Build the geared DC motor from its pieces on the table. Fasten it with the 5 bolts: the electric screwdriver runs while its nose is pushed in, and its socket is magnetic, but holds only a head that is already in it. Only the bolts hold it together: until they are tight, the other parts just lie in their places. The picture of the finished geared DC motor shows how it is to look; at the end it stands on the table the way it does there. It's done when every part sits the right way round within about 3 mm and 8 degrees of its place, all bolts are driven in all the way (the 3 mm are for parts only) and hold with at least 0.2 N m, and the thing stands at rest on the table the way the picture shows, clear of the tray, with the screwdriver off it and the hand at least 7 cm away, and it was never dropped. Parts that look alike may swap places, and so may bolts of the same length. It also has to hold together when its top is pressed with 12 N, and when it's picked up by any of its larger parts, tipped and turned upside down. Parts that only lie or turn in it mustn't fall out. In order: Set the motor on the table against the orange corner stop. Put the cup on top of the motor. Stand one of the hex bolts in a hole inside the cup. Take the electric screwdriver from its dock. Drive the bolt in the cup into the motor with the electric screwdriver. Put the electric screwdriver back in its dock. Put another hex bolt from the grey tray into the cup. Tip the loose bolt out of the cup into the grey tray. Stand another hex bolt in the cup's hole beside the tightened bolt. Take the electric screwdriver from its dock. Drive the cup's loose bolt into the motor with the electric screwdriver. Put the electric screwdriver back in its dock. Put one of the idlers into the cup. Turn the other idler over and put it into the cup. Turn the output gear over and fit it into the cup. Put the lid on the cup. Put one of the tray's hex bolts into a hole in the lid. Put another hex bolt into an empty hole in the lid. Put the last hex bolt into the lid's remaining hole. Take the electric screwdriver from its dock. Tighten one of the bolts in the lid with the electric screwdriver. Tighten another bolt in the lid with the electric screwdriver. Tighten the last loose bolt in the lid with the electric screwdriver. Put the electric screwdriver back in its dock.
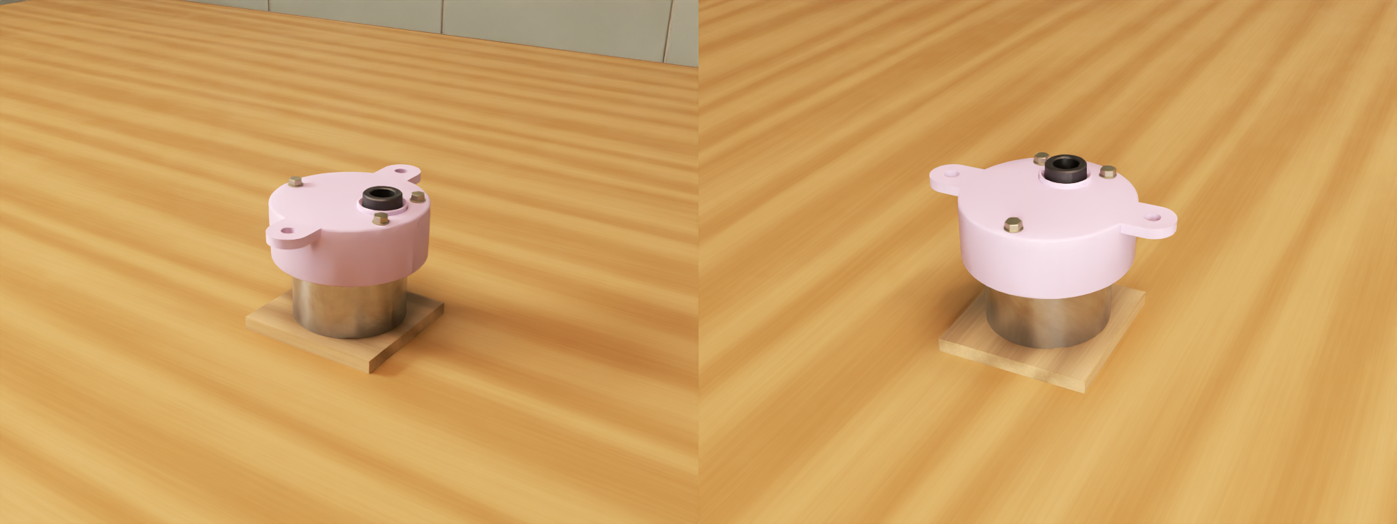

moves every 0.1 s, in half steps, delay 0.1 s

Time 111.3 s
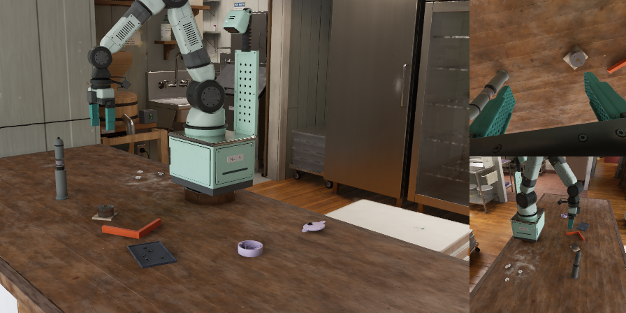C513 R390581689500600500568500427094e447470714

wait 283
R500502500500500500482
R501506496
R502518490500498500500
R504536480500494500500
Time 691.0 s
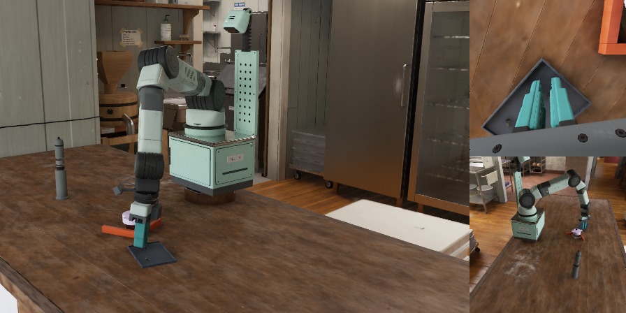C513 R436648597487599503520500598013e444525645

R500506500
R500506498
R500506498
R500506500
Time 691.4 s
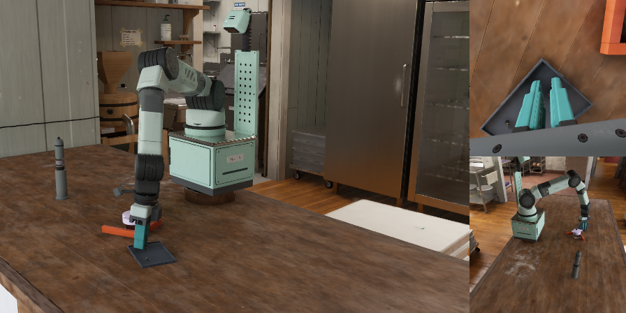C513 R436649597487599503520500598013e444526645

R498506502
R498506500
R500506500
R500500500
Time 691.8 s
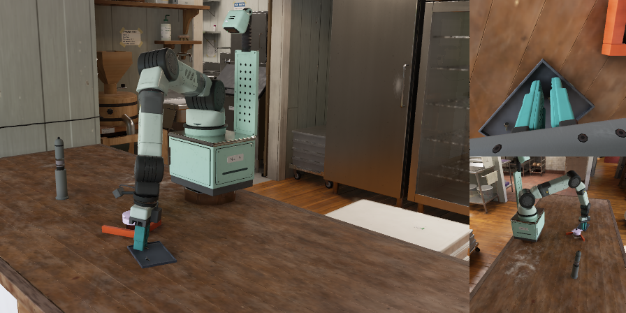C513 R436650597487599503520500598013e444527644

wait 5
R500500500500500500496
hold
R500500500500500500496
R500500500500500500497
R500500500500500500497
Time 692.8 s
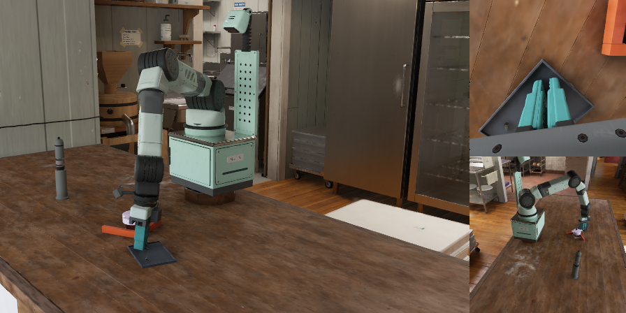C513 R436650597487599503520500598007e444527644

hold
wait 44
R500498500
R500492500
R499476506500502500500
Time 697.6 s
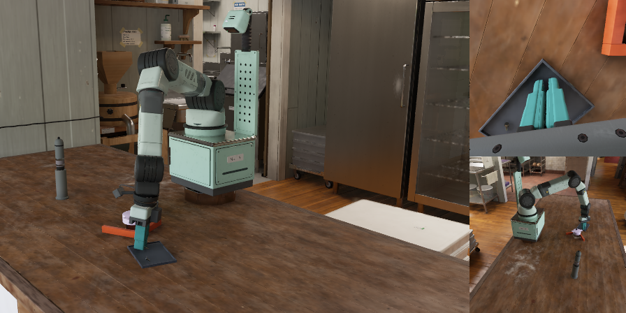C513 R436650597487599503520500598007e444527644

R494456517500504502500
R489450524503506515500
R484456527509506537500
R482466527512506551500
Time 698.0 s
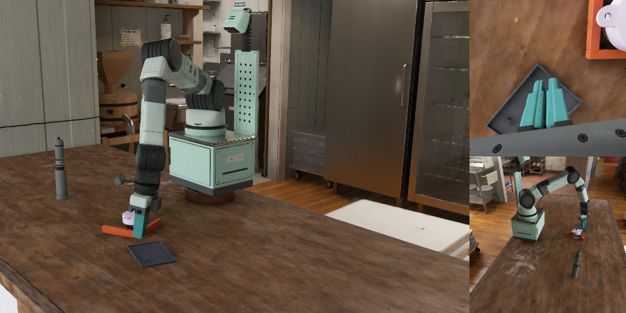C513 R434642601479598505523500597007e446520647

R481470525513504558500
R483472523514504560500
R484472519516504562500
R482470517516504560500
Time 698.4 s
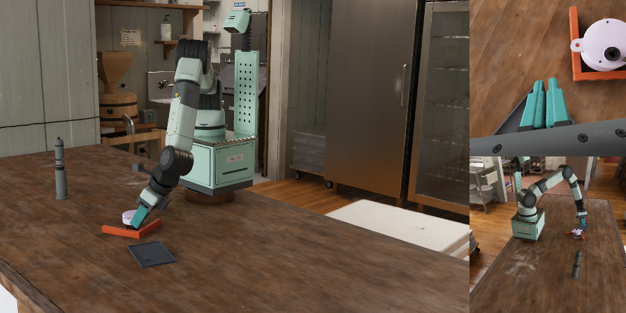C513 R431636605447584513525501597007e470519642

R484470517516502560500
R486470520516502560500
R487470522515502558500
R489472524514502552500
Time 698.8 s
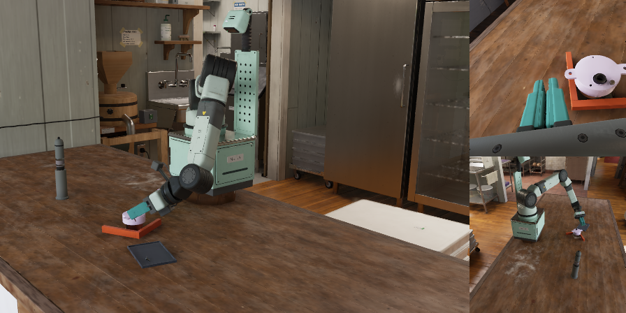C513 R427629610416548524528501596007e489531639

R491476523513502548500
R494488519511502535500
R498504512507502524500
R496510507
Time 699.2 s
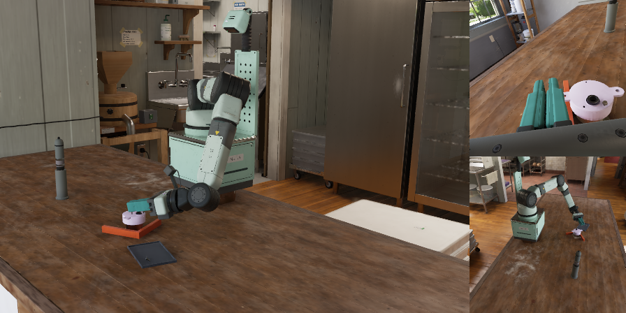C513 R426625614406519528529501596007e498544638

R500510502501500504500
R500506500
hold
hold
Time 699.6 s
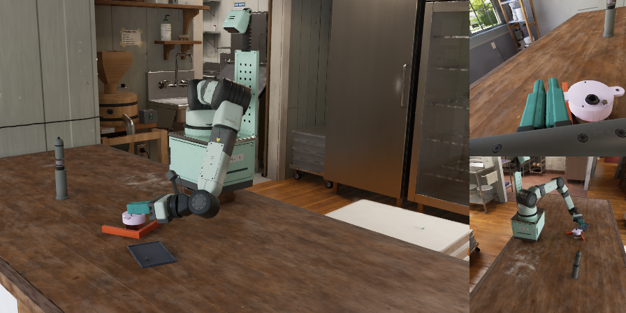C513 R425627615405516528529501596007e498549638

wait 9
R502500502
R502498509
R506498522
R510496539
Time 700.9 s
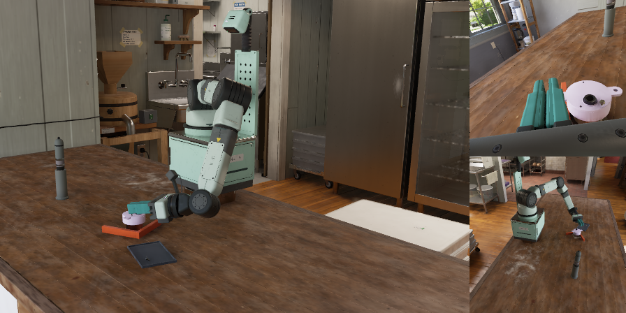C513 R426627616405516528529501596007e499548638

R513500546
R512506543
R507512528
R503514513
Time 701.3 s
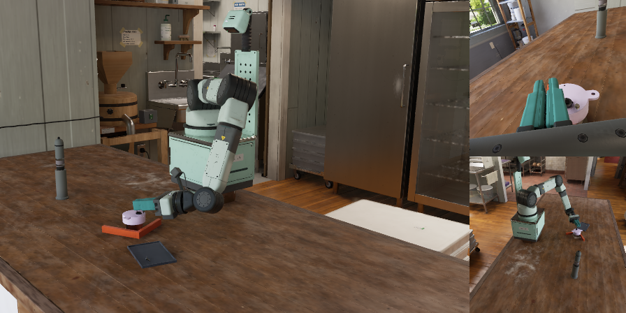C513 R428627624405516528529501596007e502545639

R500512502
R500508500
hold
R500502500
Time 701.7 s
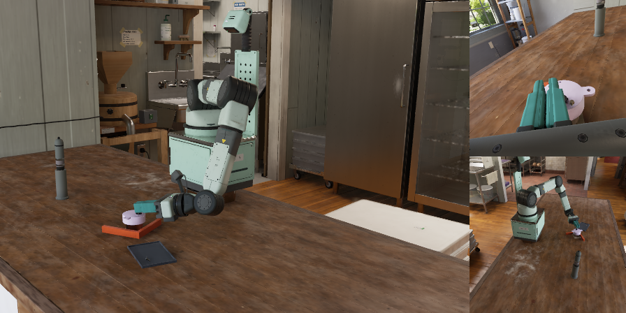C513 R428630625405516528529501596007e503547639

hold
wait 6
R500500500498500502500
R502500500496500501500
hold
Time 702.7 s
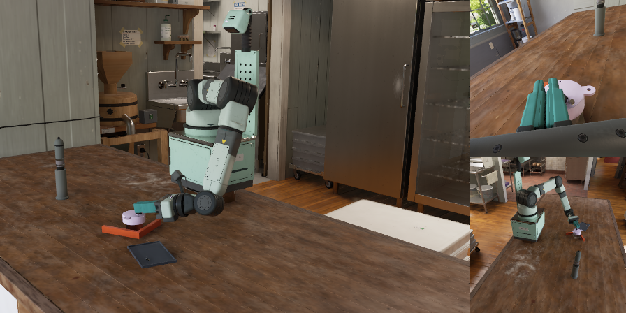C513 R428630625405516528529502596007e503547639

R500500500
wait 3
R500502500
R500504500
R500508500
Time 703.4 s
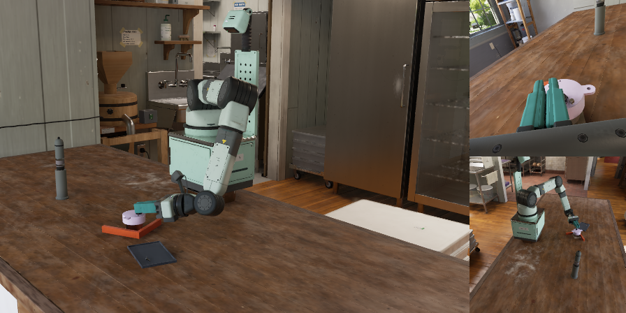C513 R428630625405516528529503596007e503547639

hold
R500504500
hold
hold
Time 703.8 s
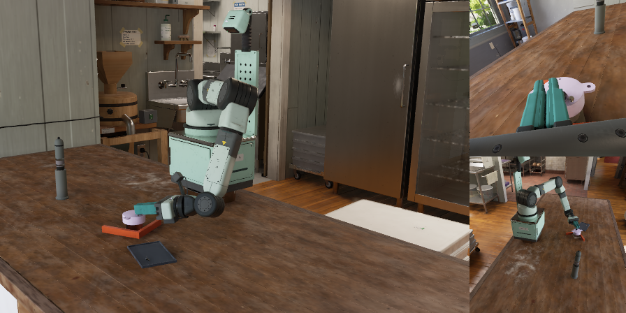C513 R428631625405516528529503596007e503548639

hold
hold
R498500500500500500505
hold
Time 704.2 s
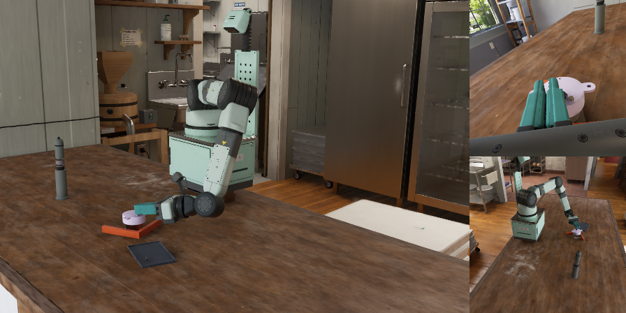C513 R428631625405516528529503596007e503548639

hold
hold
hold
R500498500
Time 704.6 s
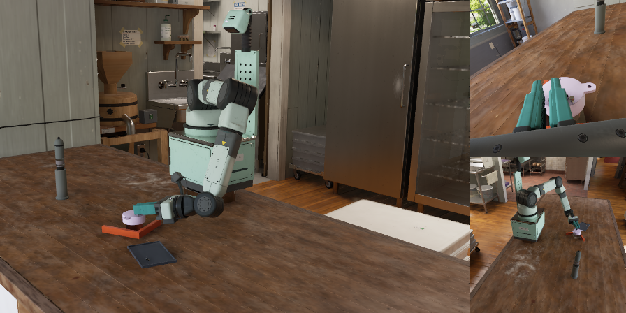C513 R428631625405516528529503596012e503548639

R500496500
R500486498
R500480492
R496480479
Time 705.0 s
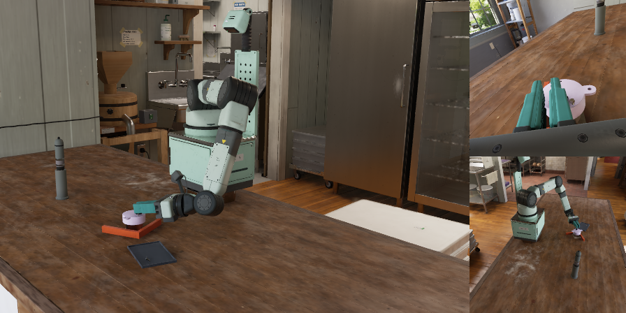C513 R428629625405516528529503596012e503547639

R492488468502500500500
R491494463
R491498465502500500500
R493500472
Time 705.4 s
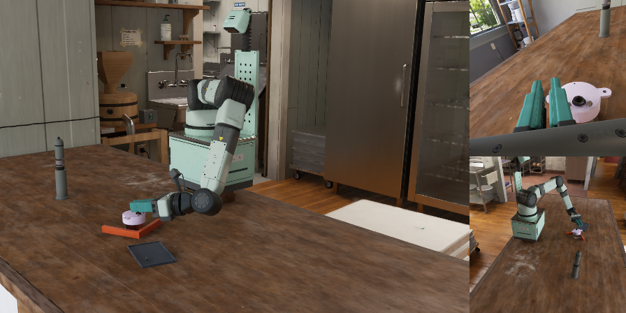C513 R427627618405516528529502596012e501547638

R494500480
R497502487
hold
R500500498502500498500
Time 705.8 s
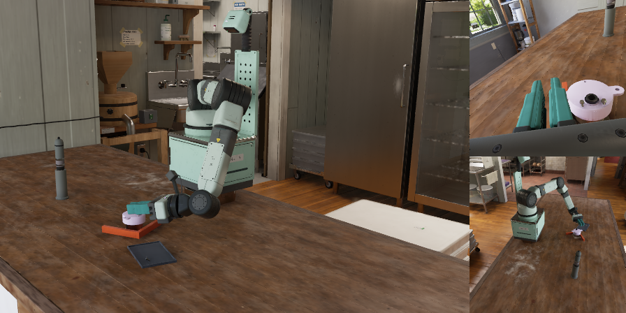C513 R426627615405516528529502596012e498549638

hold
R500500500500500500500
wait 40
R500500498500500500513
R501500496498500498500
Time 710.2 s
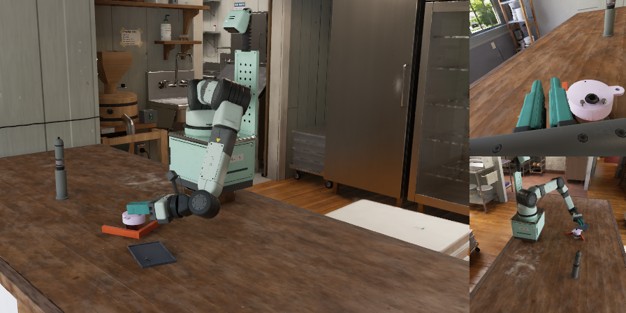C513 R426627615405516529529501596012e498549638

R503502495499502496500
R507508487495506485500
R511512476491508474500
R515514464487512465500
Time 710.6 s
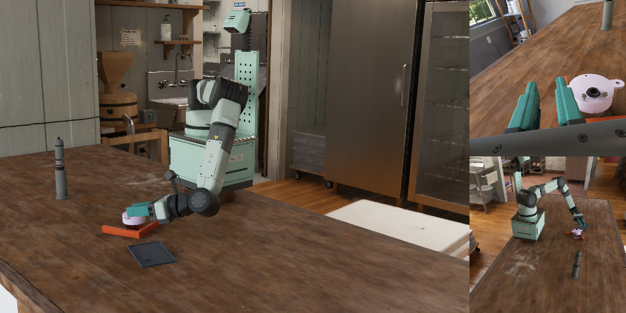C513 R426628613407521530531501595025e497547637

R522520453484514456500
R523520449483516454500
R525520448479516451500
R527520448477516450500
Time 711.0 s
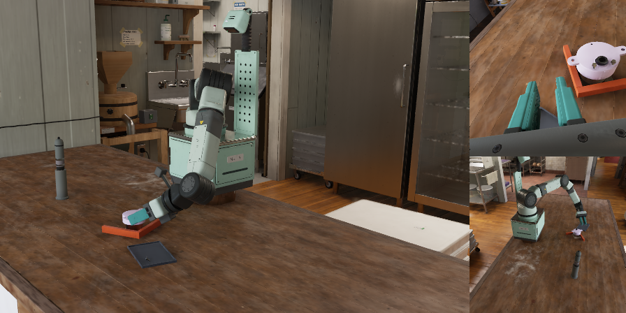C513 R430631604420550535540501592025e486540636

R525518446475516452500
R525520446475516454500
R525520446473516454500
R525524448472516456500
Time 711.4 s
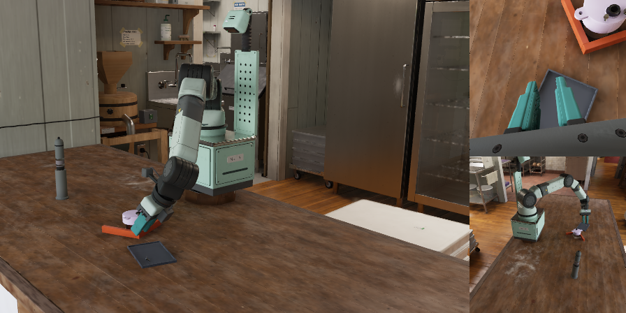C513 R436636593447579531551501586025e473536636

R525530450472516458500
R522536462473514462500
R516536473476512469500
R511534484482510476500
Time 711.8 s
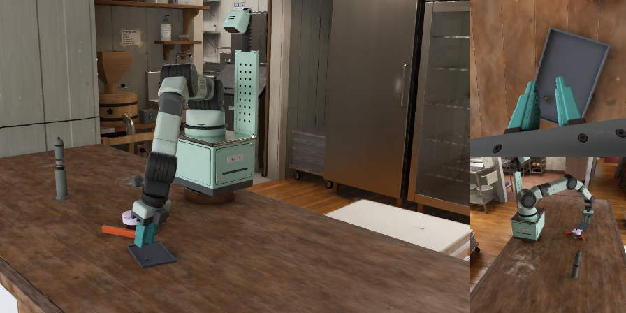C513 R441642582478596516561501579025e460537637

R508528491489506485500
R502518498495502493500
R500510500498500498500
R500506502
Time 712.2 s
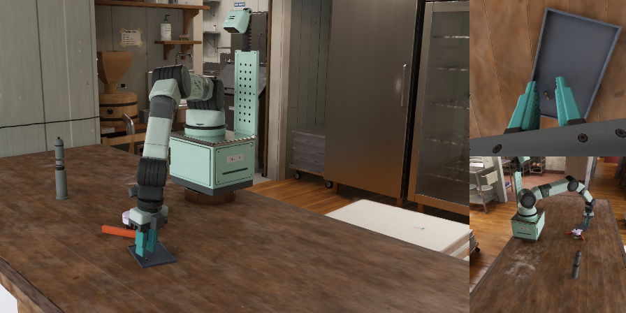C513 R442647580488599510564500577025e455538638

hold
hold
hold
R500500500
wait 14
R500500500500500500489
hold
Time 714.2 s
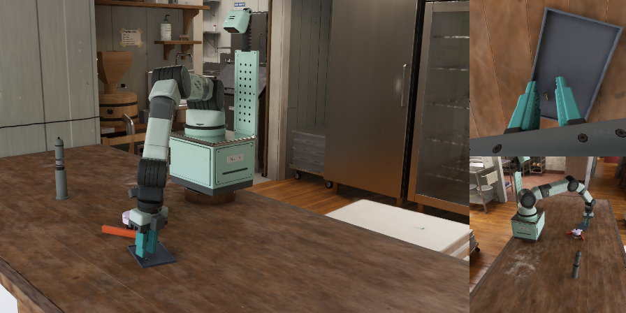C513 R442647581488599510564500577025e454538638

R498502500500496500500
R496504497500492500500
R495506495500488500500
R495504495500490500500
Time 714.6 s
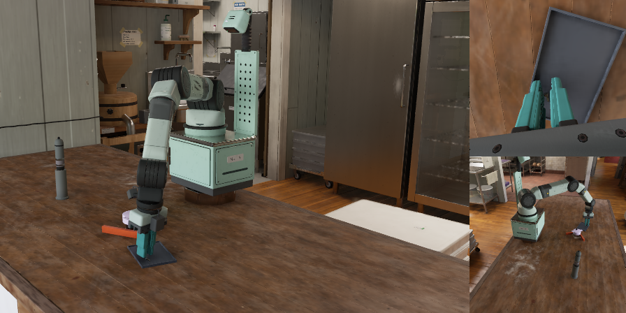C513 R442648580487599510561500579014e454539638

R495502495500494500500
hold
R500500500500498500500
R500500500
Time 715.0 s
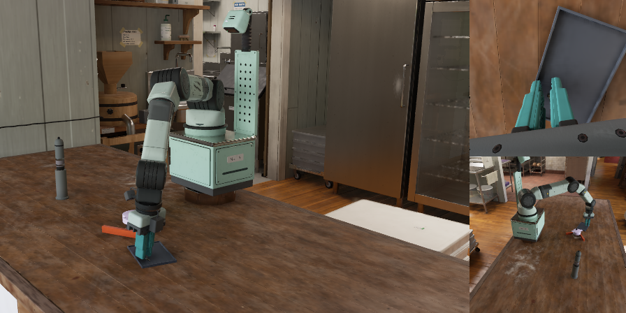C513 R441648579487599509558500582014e454540638

hold
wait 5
R500504500
R500506498
R500506498
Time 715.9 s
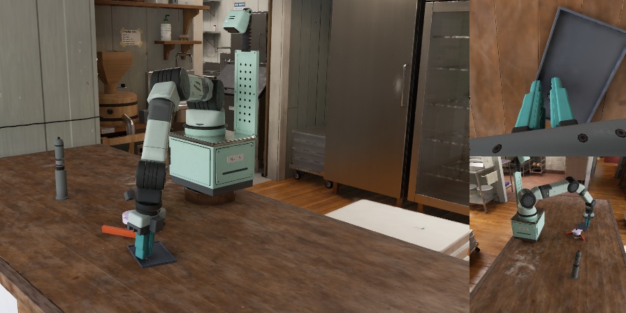C513 R441649579487599509557500582014e454540638

R502506500
R502506500
R500506500
R498506500
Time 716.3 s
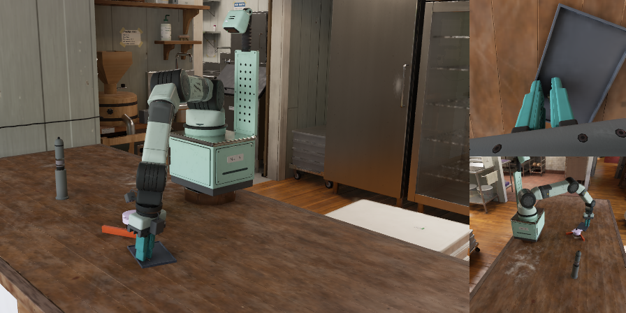C513 R441650579487599509557500582014e454541638

R500500500
hold
hold
hold
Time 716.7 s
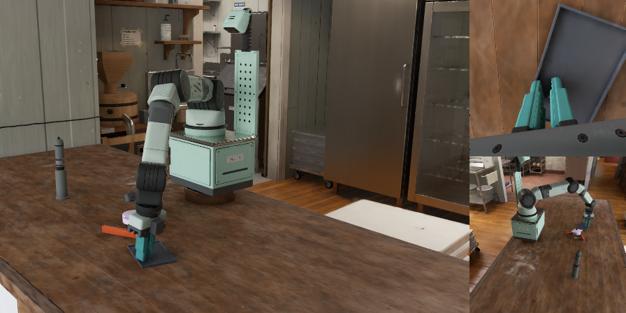C513 R441650579487599509557500582013e454541638

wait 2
R500500500500500500496
hold
R500500500500500500496
R500500500500500500497
hold
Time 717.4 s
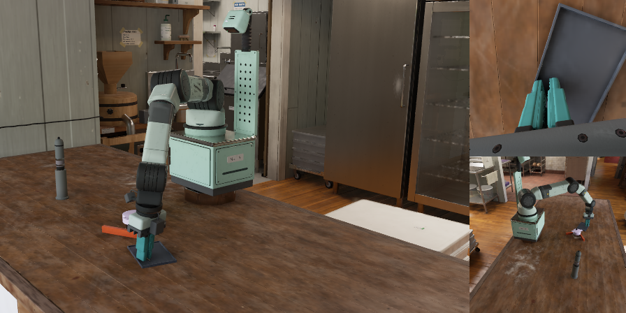C513 R441650579487599509557500582009e454541638

hold
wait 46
R500498500
R500492500
R497478505505498507500
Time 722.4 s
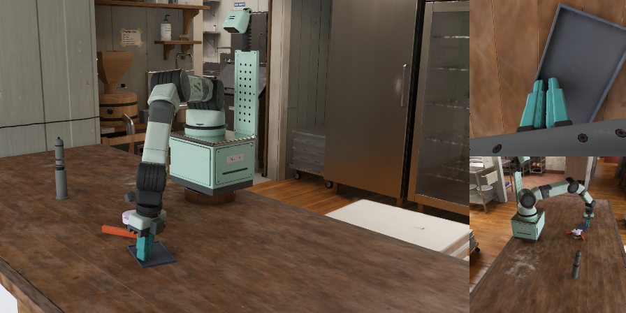C513 R441650579487599509557500582007e454541638

R491462513513494517500
R487448526520492531500
R479442543525488540500
R475446554526488544500
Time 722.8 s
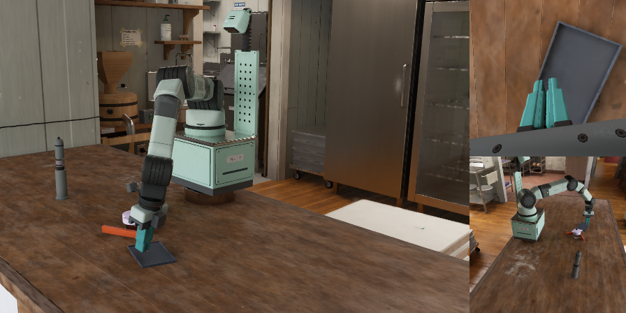C513 R440643582475596516555500584007e459537637

R470450559527488546500
R469454563527486548500
R468458567526486550500
R468460567525488550500
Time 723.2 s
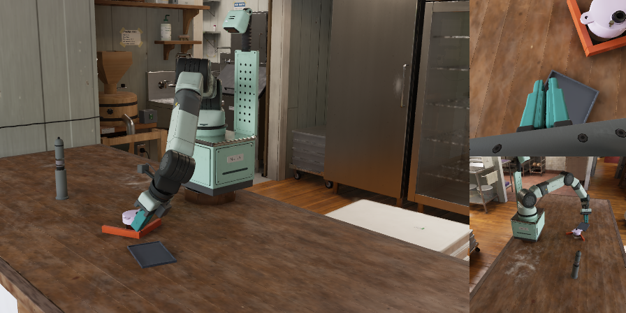C513 R434632594445578529546500589007e473532637

R468464565523488550500
R470470565522486551500
R473476564521486549500
R478488557517490544500
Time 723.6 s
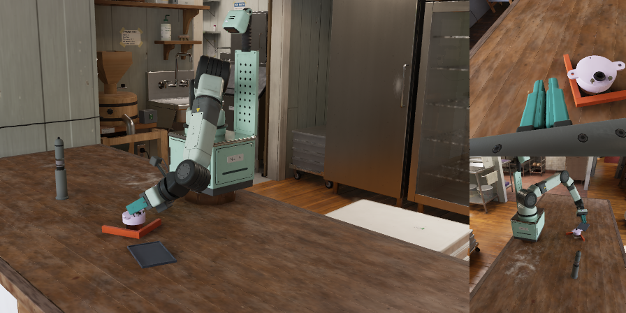C513 R427625608419548533537500593007e486533638

R483502545514490540500
R490516527510492531500
R496520511506496520500
R497518504
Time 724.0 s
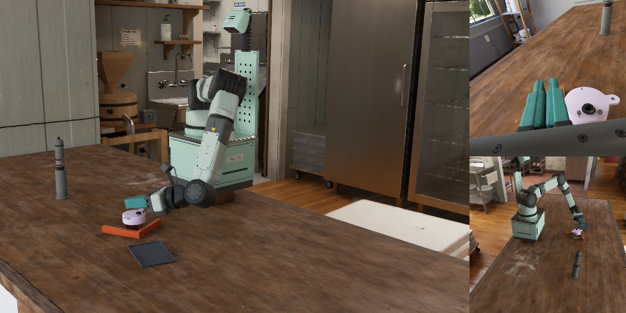C513 R424624617407520530531500595007e496543638

R498512502502500502500
hold
hold
hold
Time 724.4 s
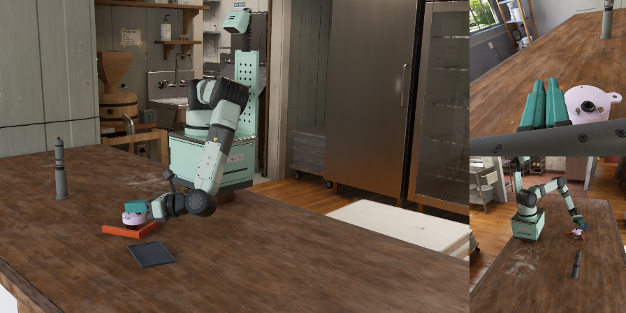C513 R423627618406516530530500595007e497548637

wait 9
R500500502
R497500505
R493498515
R487496532
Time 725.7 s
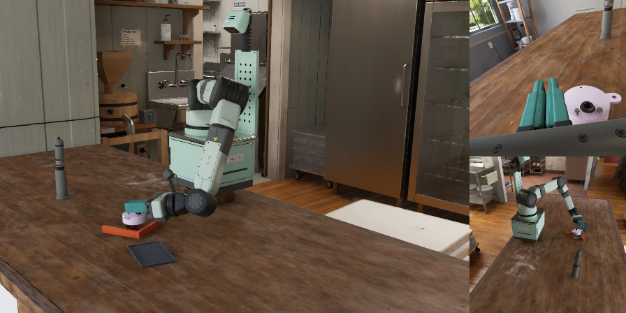C513 R423627618406516530530500595007e497547637

R482494547
R478494557
R481498555
R485508544
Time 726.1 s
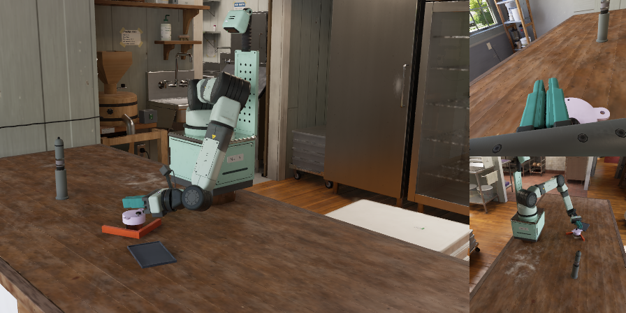C513 R419626627406516530530500595007e498544638

R490516527
R496518511
R500514502
R500508500
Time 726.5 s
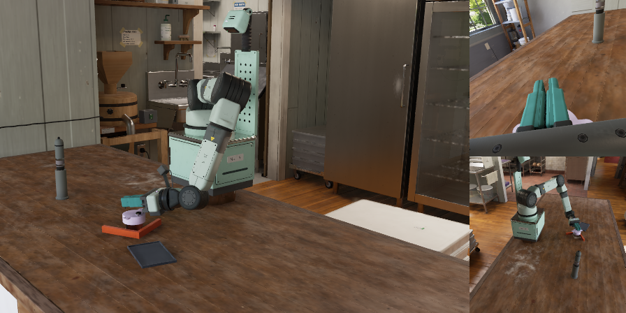C513 R417628633406516530530500595007e498545638

R500504500
hold
hold
hold
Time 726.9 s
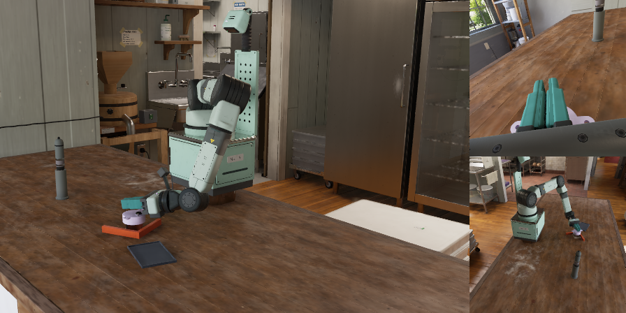C513 R417630633406516530530500595007e498546638

hold
hold
hold
hold
hold
R500500498502500500500
R502500498504500499500
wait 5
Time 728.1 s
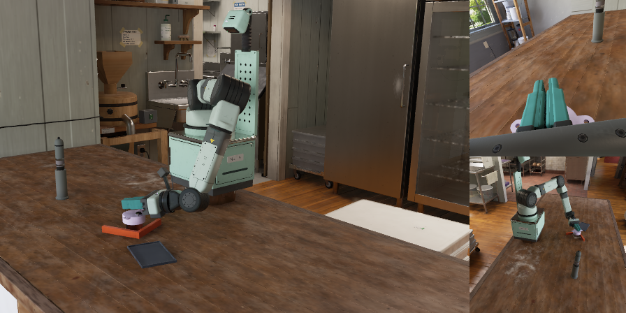C513 R418630633406516530530498595007e498546638

hold
R500504500
R500508500
R500510500
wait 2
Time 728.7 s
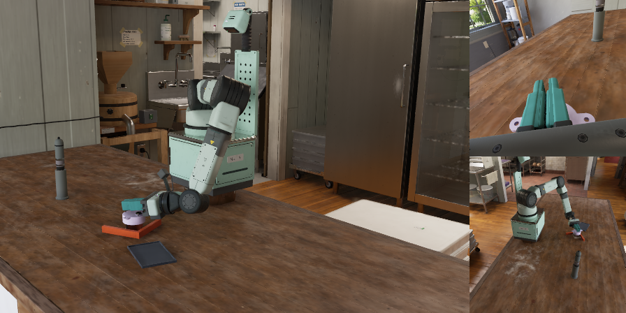C513 R418631633406516530530498595007e498547637

hold
hold
hold
hold
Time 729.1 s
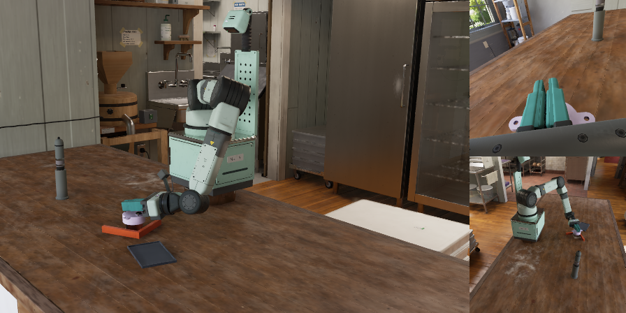C513 R418631633406516530530498595007e498547637

R500500500500500500505
hold
hold
hold
